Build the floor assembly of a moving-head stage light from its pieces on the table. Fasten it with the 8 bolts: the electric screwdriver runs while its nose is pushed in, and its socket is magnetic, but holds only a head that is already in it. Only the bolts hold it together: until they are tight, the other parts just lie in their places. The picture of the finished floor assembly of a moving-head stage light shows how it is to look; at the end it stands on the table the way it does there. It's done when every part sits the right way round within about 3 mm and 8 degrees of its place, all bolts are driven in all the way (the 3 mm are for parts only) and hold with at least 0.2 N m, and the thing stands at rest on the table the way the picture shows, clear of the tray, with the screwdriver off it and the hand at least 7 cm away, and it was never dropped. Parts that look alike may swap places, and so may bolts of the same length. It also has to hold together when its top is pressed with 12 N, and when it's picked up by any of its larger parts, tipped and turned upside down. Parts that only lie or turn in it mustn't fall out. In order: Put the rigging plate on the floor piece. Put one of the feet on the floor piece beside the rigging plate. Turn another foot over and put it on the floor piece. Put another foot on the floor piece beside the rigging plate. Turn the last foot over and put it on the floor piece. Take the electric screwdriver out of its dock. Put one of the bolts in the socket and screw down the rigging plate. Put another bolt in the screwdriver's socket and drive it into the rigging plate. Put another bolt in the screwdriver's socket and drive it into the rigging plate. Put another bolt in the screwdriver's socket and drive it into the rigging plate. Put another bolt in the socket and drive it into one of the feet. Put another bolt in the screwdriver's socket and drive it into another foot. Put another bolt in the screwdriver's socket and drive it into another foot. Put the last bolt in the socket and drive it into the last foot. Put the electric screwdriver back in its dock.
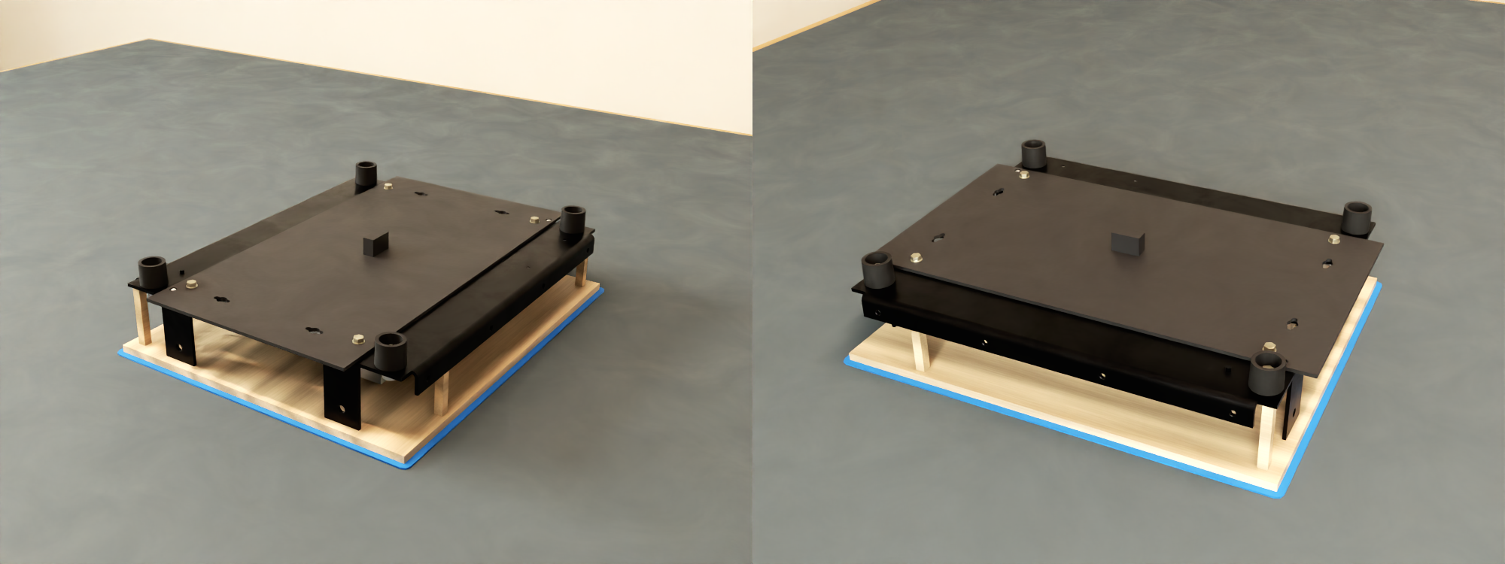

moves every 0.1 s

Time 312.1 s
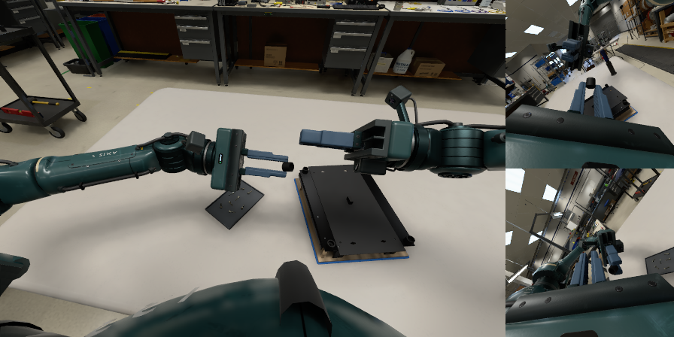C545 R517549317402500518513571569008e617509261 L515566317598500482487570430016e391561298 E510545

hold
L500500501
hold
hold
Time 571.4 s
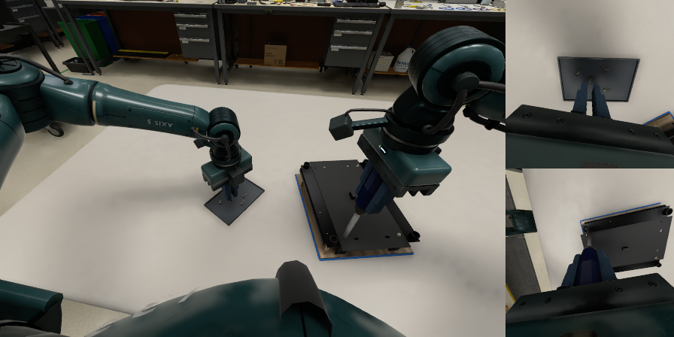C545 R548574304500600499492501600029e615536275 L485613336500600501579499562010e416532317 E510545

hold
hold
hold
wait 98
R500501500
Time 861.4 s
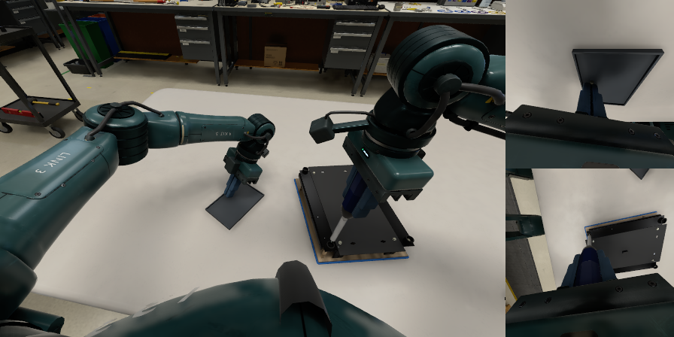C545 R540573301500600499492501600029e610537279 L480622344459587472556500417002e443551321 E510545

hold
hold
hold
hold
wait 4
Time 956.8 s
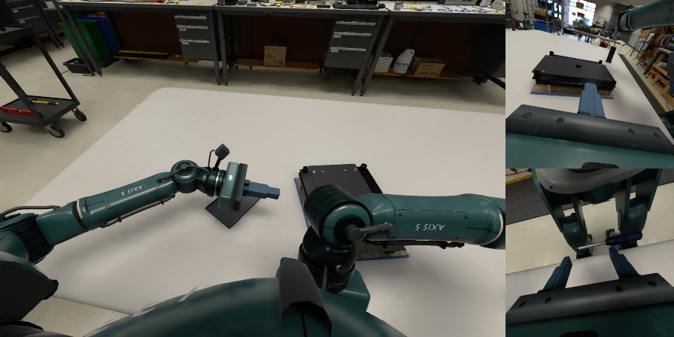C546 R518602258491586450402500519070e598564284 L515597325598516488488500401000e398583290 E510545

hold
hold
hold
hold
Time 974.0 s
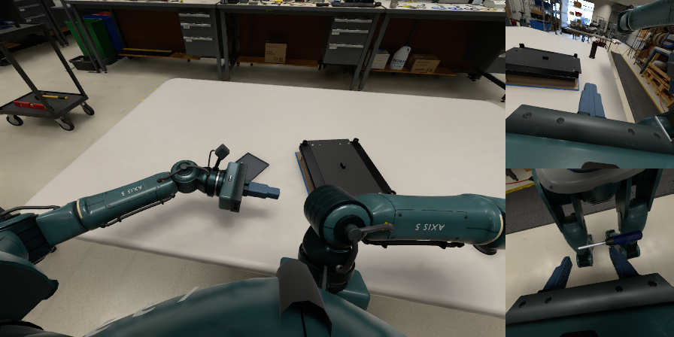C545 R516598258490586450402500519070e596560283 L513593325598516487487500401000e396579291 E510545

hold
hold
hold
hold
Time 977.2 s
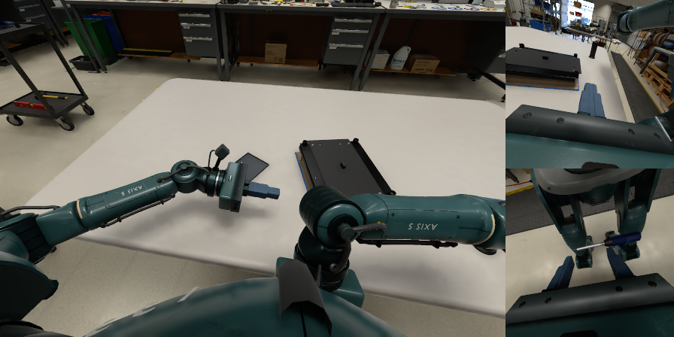C545 R514599258490585448402500519057e594561284 L513593325598516487487500401000e396579291 E510545

R478512500492500501460
R473514500491500502460
R471514500490500502461
R473515500490500502500
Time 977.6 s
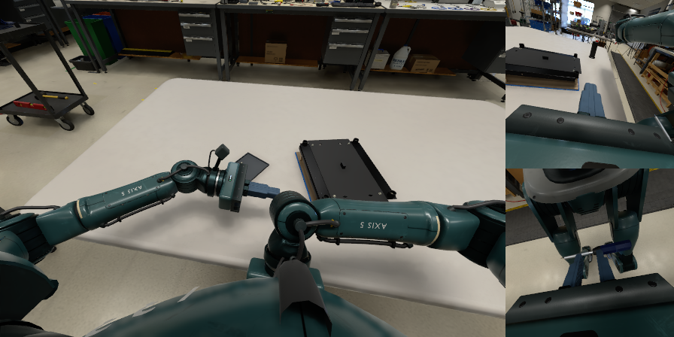C545 R503605258488576437402501519021e584569286 L513593325598516487487500401000e396579291 E510545

R476516498491500502500
R482516497493500501500
R489515496
R493513495
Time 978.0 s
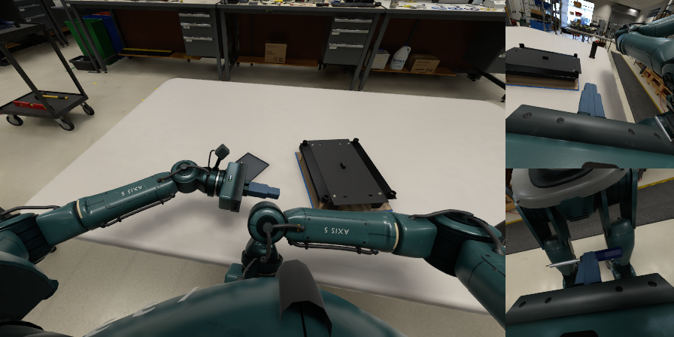C545 R495611257487569429402501519000e576575286 L513593325598516487487500401000e396579291 E510545

R495513494
R496513492500500501500
R496513492
R497511493
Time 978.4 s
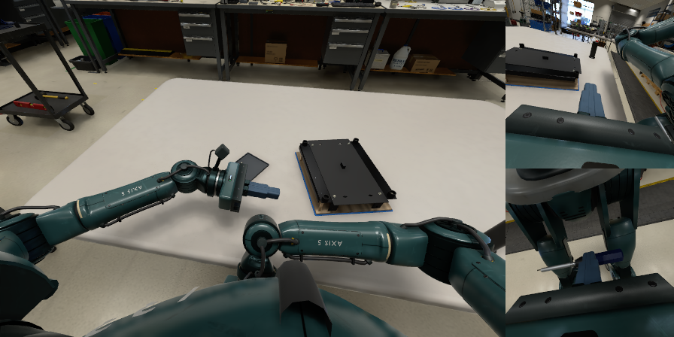C545 R493617254487569429402501519000e575578284 L513593325598516487487500401000e396579291 E510545

R499510494
R499507496
R500503498
hold
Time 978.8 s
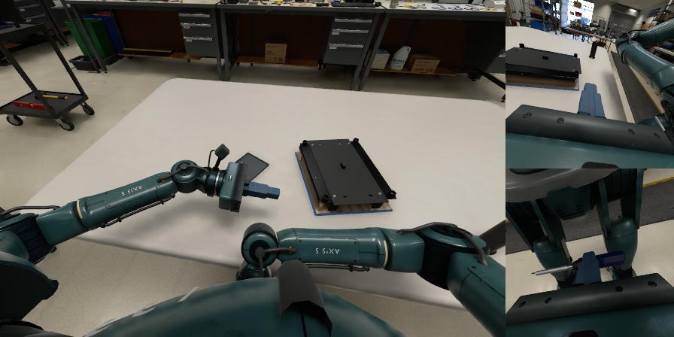C545 R492621252487569429402500519000e574580283 L513593325598516487487500401000e396579291 E510545

hold
R500500500
hold
hold
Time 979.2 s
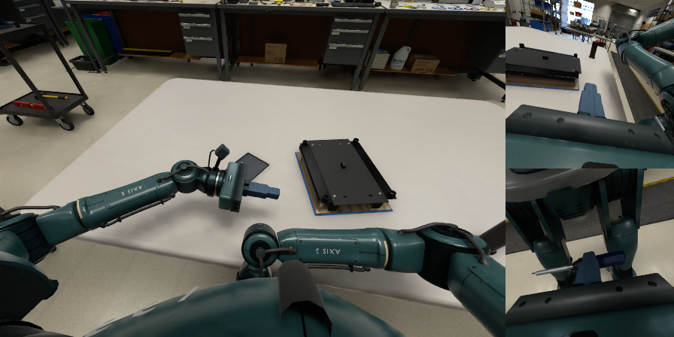C545 R492621252487569429402500519000e574580283 L513593325598516487487500401000e396579291 E510545

hold
hold
hold
hold
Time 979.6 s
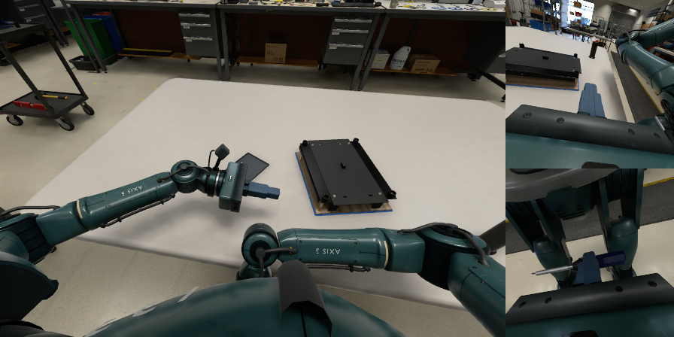C545 R492621252487569429402500519000e574580283 L513593325598516487487500401000e396579291 E510545

hold
hold
hold
hold
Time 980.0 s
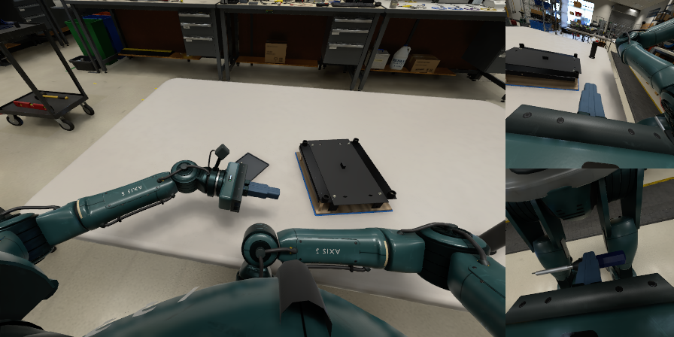C545 R492621252487569429402500519000e574580283 L513593325598516487487500401000e396579291 E510545

hold
hold
hold
hold
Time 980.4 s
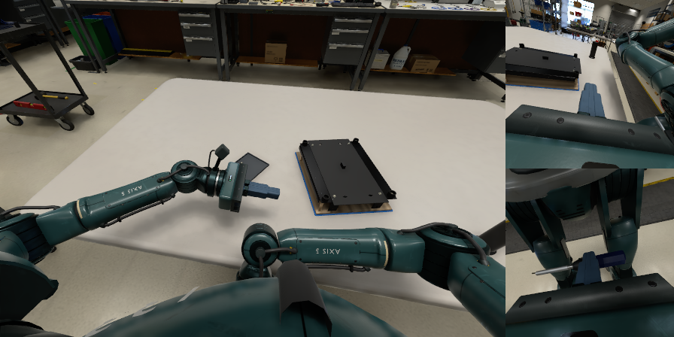C545 R492621252487569429402500519000e574580283 L513593325598516487487500401000e396579291 E510545

hold
hold
hold
hold
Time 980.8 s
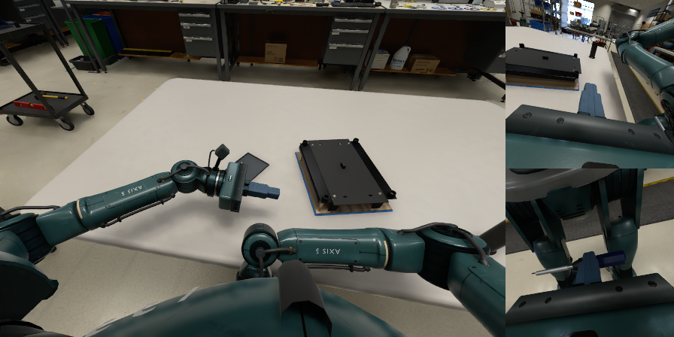C545 R492621252487569429402500519000e574580283 L513593325598516487487500401000e396579291 E510545

hold
hold
hold
hold
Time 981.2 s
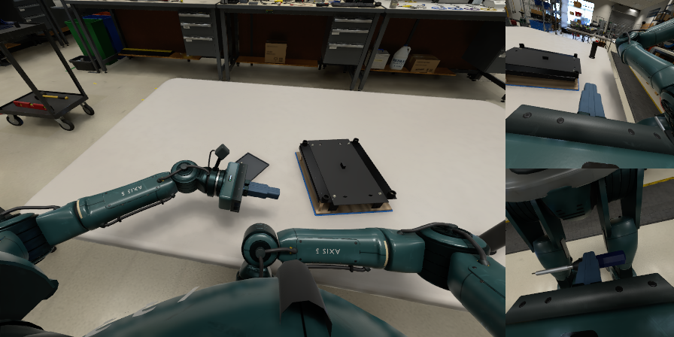C545 R492621252487569429402500519000e574580283 L513593325598516487487500401000e396579291 E510545

hold
hold
hold
hold
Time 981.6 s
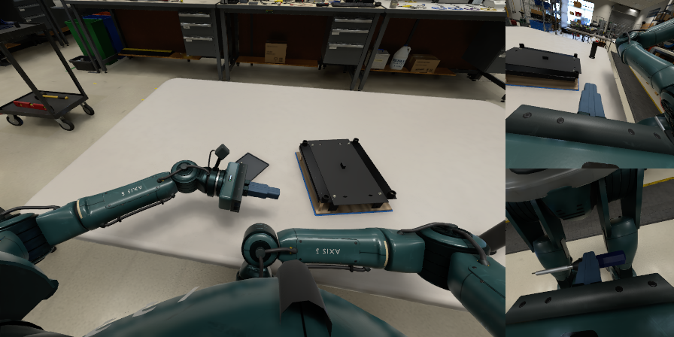C545 R492621252487569429402500519000e574580283 L513593325598516487487500401000e396579291 E510545

hold
hold
hold
hold
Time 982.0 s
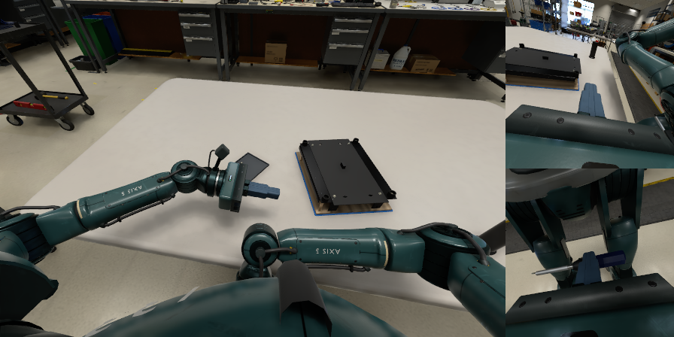C545 R492621252487569429402500519000e574580283 L513593325598516487487500401000e396579291 E510545

hold
hold
hold
hold
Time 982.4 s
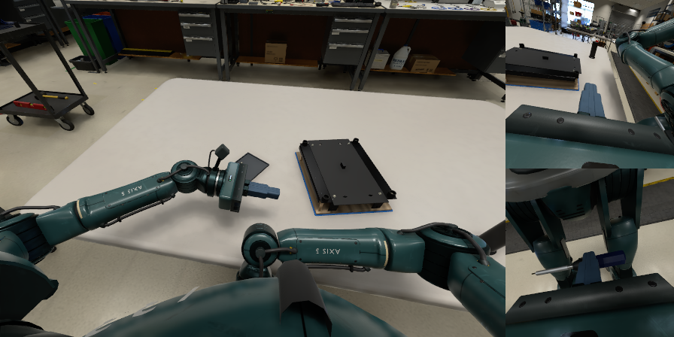C545 R492621252487569429402500519000e574580283 L513593325598516487487500401000e396579291 E510545

hold
hold
hold
hold
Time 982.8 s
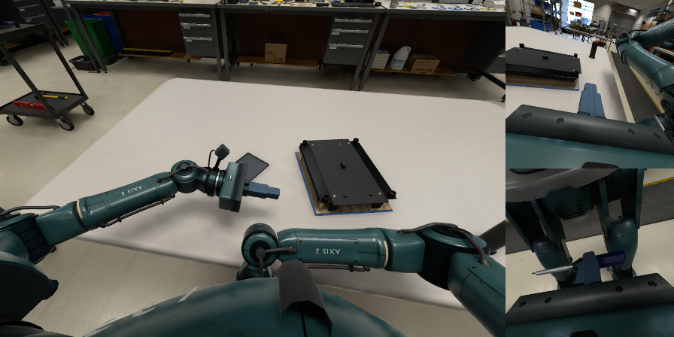C545 R492621252487569429402500519000e574580283 L513593325598516487487500401000e396579291 E510545

hold
hold
hold
hold
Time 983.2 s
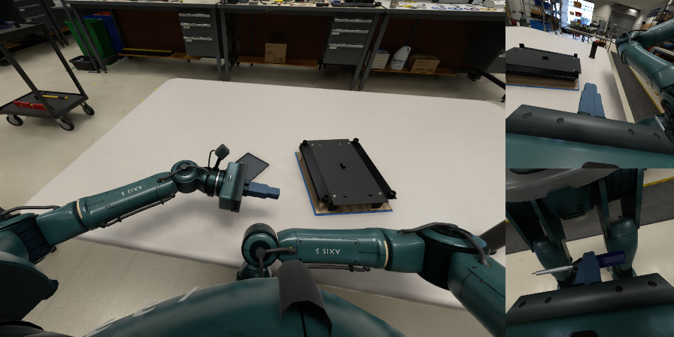C545 R492621252487569429402500519000e574580283 L513593325598516487487500401000e396579291 E510545

hold
hold
hold
hold
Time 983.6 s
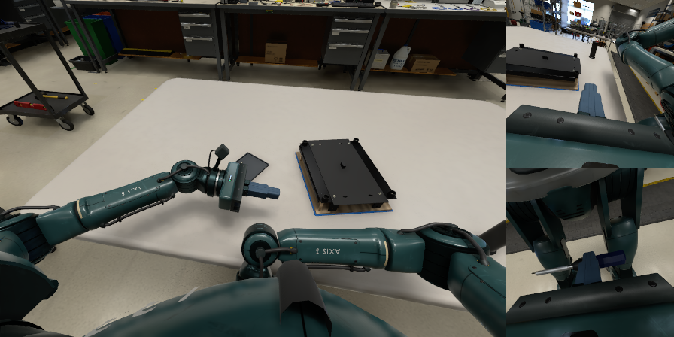C545 R492621252487569429402500519000e574580283 L513593325598516487487500401000e396579291 E510545

hold
R500502500
R500502499
R500501499
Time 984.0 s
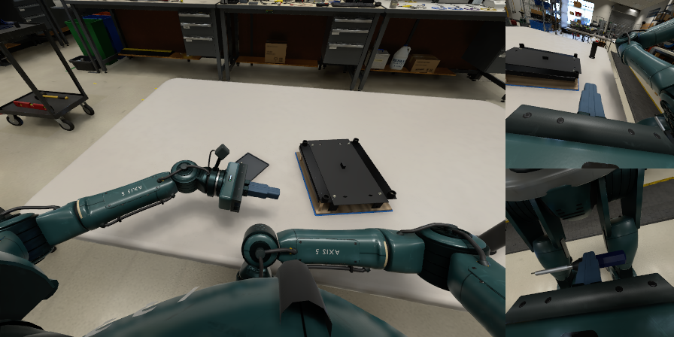C545 R492621252487569429402500519000e574580283 L513593325598516487487500401000e396579291 E510545

hold
hold
hold
hold
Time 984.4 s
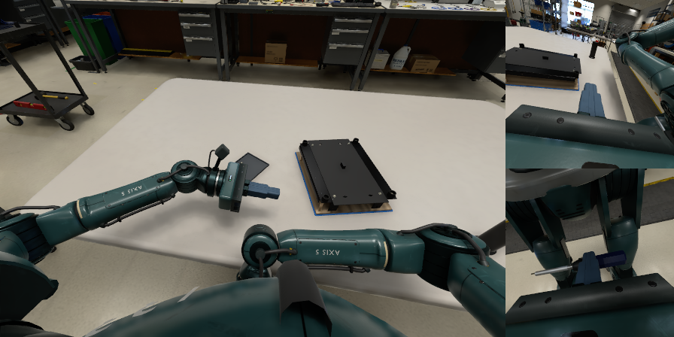C545 R492621251487569429402500519000e574580283 L513593325598516487487500401000e396579291 E510545

hold
hold
hold
hold
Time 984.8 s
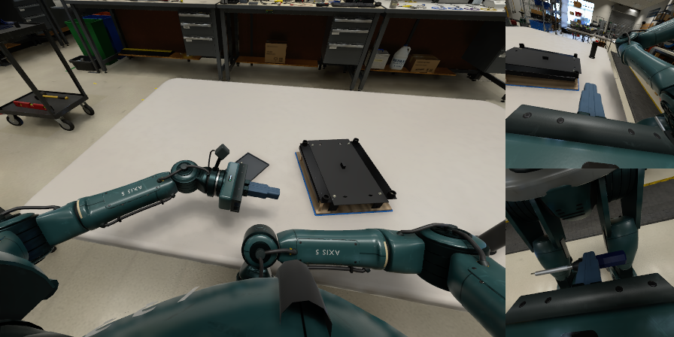C545 R492621251487569429402500519000e574580283 L513593325598516487487500401000e396579291 E510545

hold
hold
hold
hold
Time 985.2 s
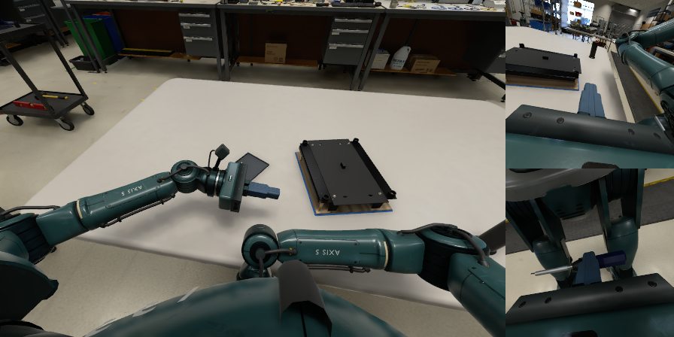C545 R492621251487569429402500519000e574580283 L513593325598516487487500401000e396579291 E510545

hold
hold
hold
hold
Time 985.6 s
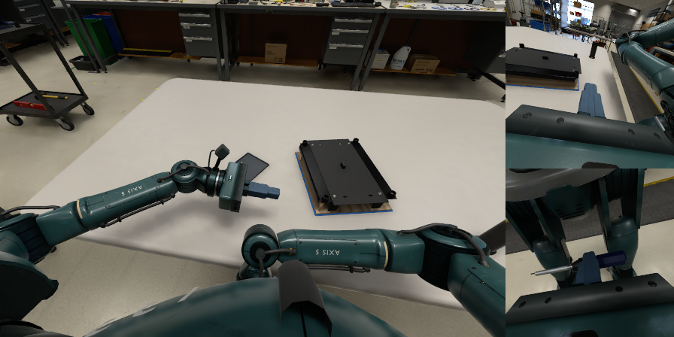C545 R492621251487569429402500519000e574580283 L513593325598516487487500401000e396579291 E510545

hold
hold
hold
hold
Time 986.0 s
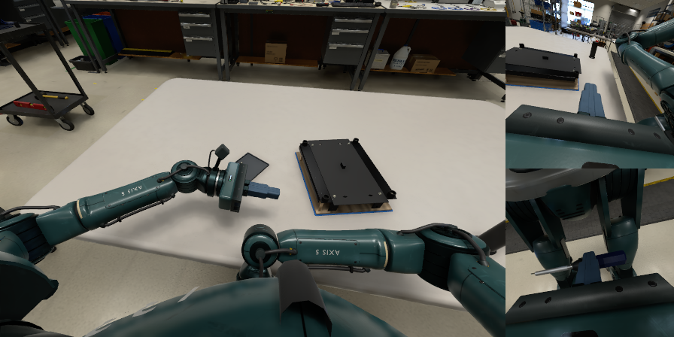C545 R492621251487569429402500519000e574580283 L513593325598516487487500401000e396579291 E510545

hold
hold
hold
hold
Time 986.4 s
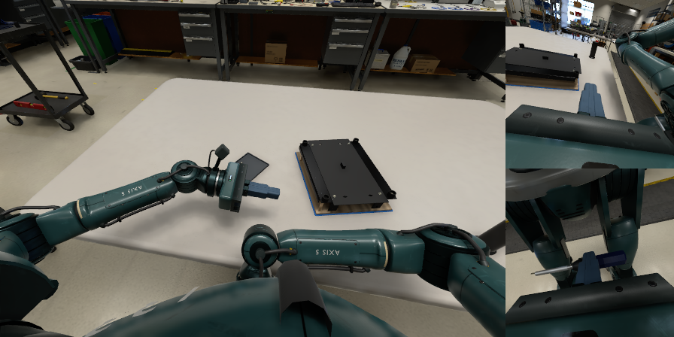C545 R492621251487569429402500519000e574580283 L513593325598516487487500401000e396579291 E510545

hold
hold
hold
hold
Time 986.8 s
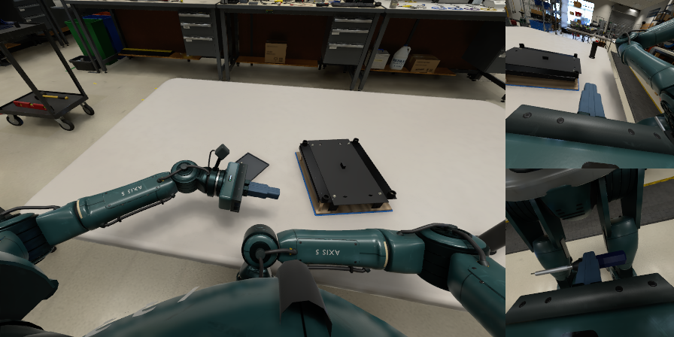C545 R492621251487569429402500519000e574580283 L513593325598516487487500401000e396579291 E510545

hold
hold
hold
hold
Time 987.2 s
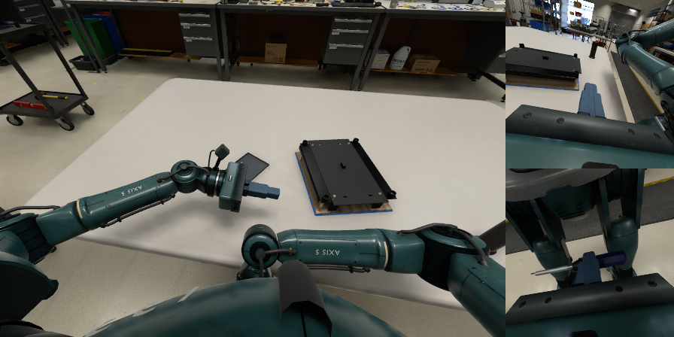C545 R492621251487569429402500519000e574580283 L513593325598516487487500401000e396579291 E510545

hold
hold
hold
hold
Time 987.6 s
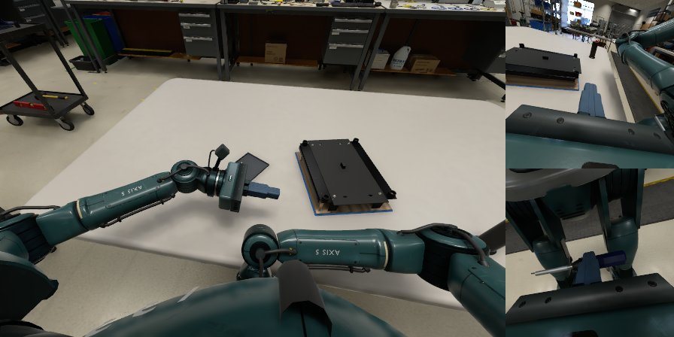C545 R492621251487569429402500519000e574580283 L513593325598516487487500401000e396579291 E510545

hold
hold
hold
hold
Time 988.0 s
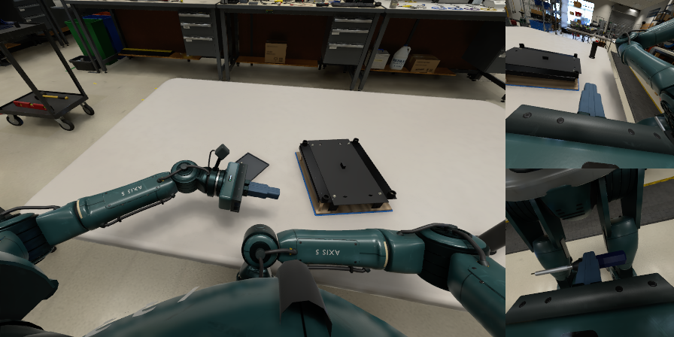C545 R492621251487569429402500519000e574580283 L513593325598516487487500401000e396579291 E510545

hold
hold
hold
hold
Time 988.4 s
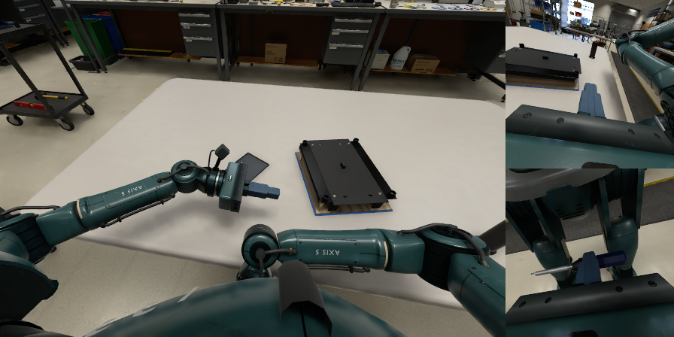C545 R492621251487569429402500519000e574580283 L513593325598516487487500401000e396579291 E510545

hold
hold
hold
hold
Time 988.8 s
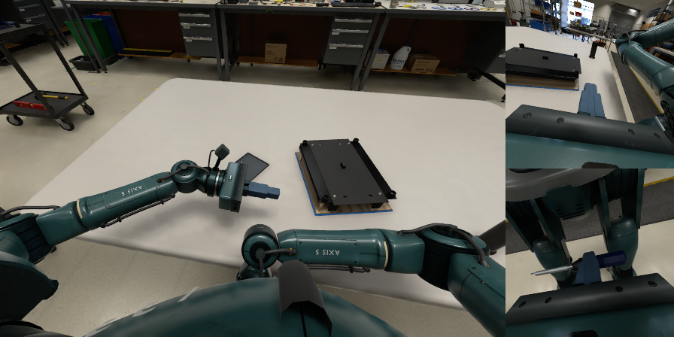C545 R492621251487569429402500519000e574580283 L513593325598516487487500401000e396579291 E510545

hold
hold
hold
hold
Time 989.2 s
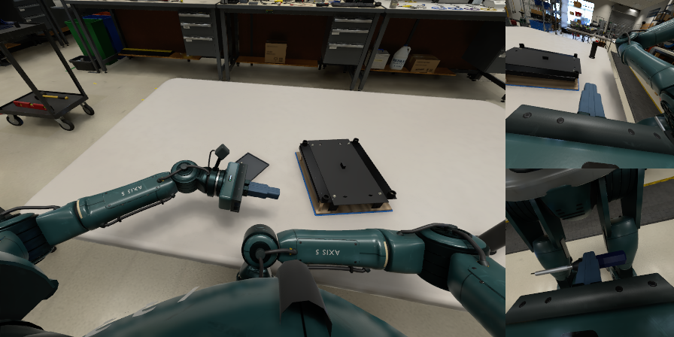C545 R492621251487569429402500519000e574580283 L513593325598516487487500401000e396579291 E510545

R500500500499500500500
R500500501495500501500
R500499502491500502500
R499499502488500502500
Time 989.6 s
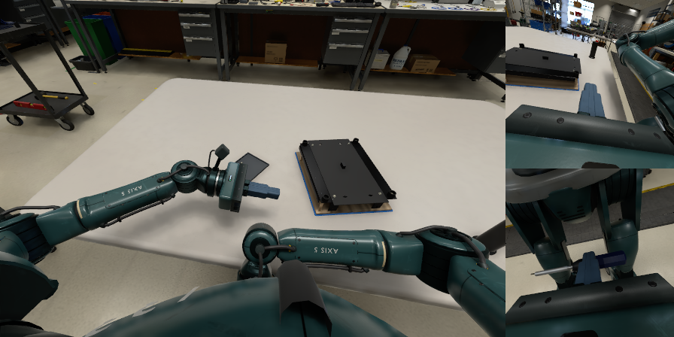C545 R492621252486563424402500519000e574581282 L513593325598516487487500401000e396579291 E510545

R498500500487500502500
R498501498487500502500
R499500497490500502500
R500500498494500501500
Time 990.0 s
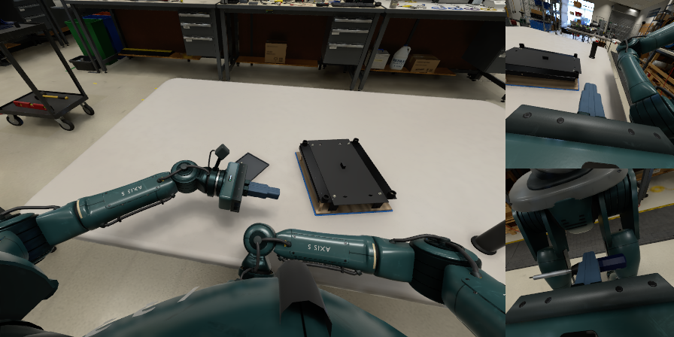C545 R491621251484548414402501519000e573585280 L513593325598516487487500401000e396579291 E510545

hold
hold
hold
hold
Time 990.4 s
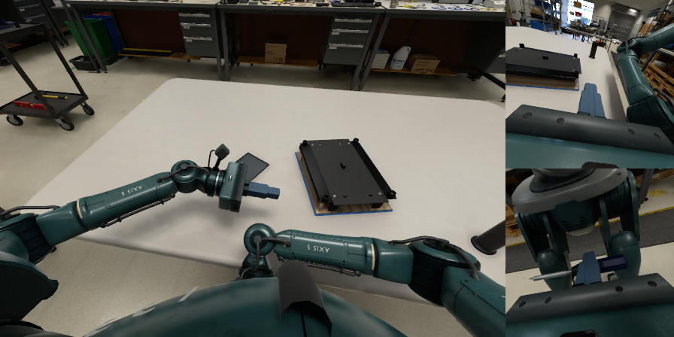C545 R491621251484546413402501519000e572585279 L513593325598516487487500401000e396579291 E510545

hold
hold
R500501500
R500503501
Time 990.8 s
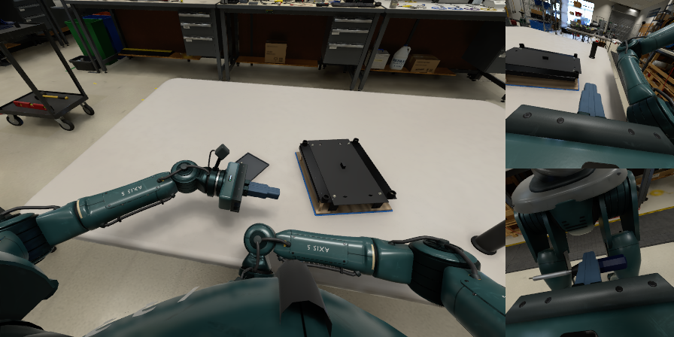C545 R491621251484546413402501519000e572585279 L513593325598516487487500401000e396579291 E510545

hold
R499502500
R499503500
R499503500
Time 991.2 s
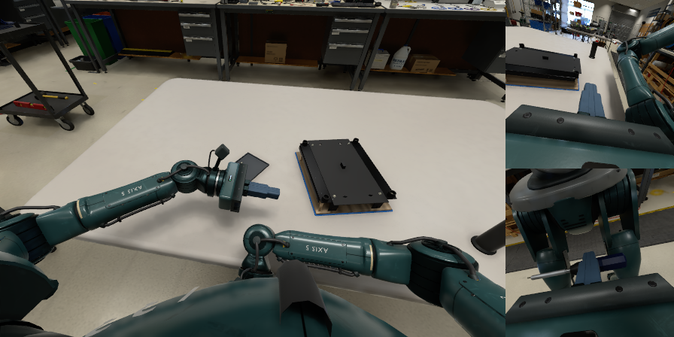C545 R491623252484546413402501519000e572586279 L513593325598516487487500401000e396579291 E510545

R500503500
R500503499
R500503499
R500503500
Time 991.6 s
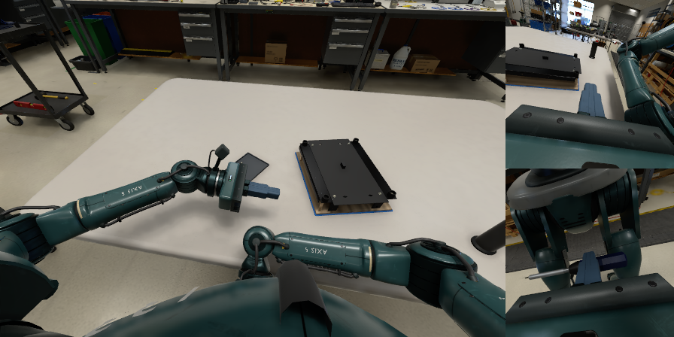C545 R491624251484546413402501519000e572586279 L513593325598516487487500401000e396579291 E510545

R500500500
hold
hold
hold
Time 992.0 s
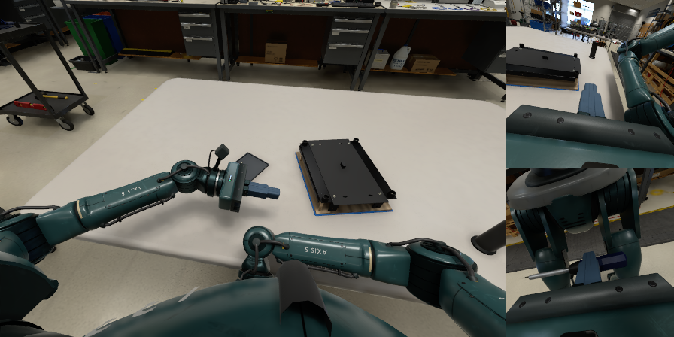C545 R491624251484546413402501519000e572586279 L513593325598516487487500401000e396579291 E510545

hold
hold
hold
hold
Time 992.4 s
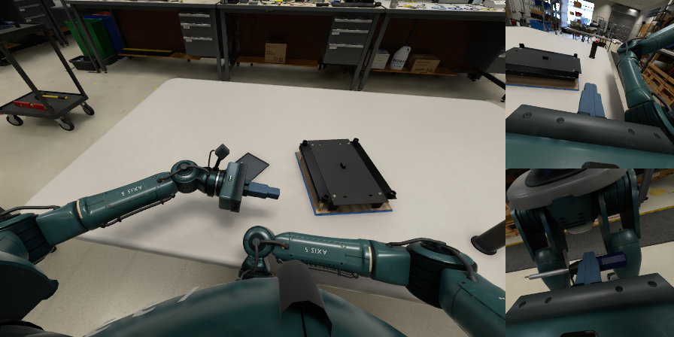C545 R491624251484546413402501519000e572586279 L513593325598516487487500401000e396579291 E510545

hold
R500501500
hold
R501501502
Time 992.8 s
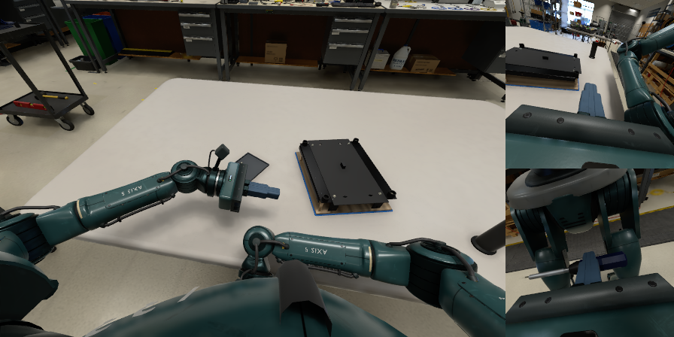C545 R491624251484546413402501519000e572586279 L513593325598516487487500401000e396579291 E510545

R501501503
R501501505
R501501506
R501501506
